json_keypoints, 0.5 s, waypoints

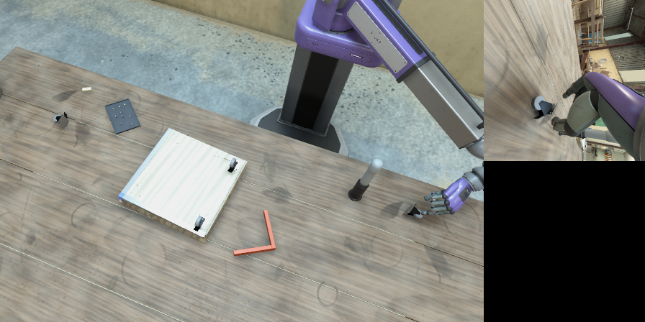R 531 478 71, 0 -63 -77, 99 -11 9, 25, tips 15 17 122, 15 78 123, 6 36 87, -8 31 79, -18 32 71. Base. Camera 1231 35 1107, -51 -14 -85, -35 94 5
{"arm": {"points": [530.4, 554.1, 163.4, 508.3, 480.6, 68.4, 553.3, 475.7, 72.6], "thumb": [14.8, 16.7, 121.8], "index": [15.5, 78.1, 123.0], "middle": [6.2, 36.1, 86.7], "ring": [-8.3, 31.0, 78.7], "little": [-17.7, 32.1, 70.6]}, "base": [0.0, 0.0, 0.000]}

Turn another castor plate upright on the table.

{"arm": {"points": [530.0, 570.0, 133.7, 510.4, 496.7, 38.0, 555.4, 491.9, 43.4], "thumb": [15.1, 16.5, 121.8], "index": [15.4, 78.5, 123.0], "middle": [6.2, 36.1, 86.8], "ring": [-8.3, 30.9, 78.4], "little": [-17.6, 32.2, 71.0]}, "base": [0.0, 0.1, 0.000]}
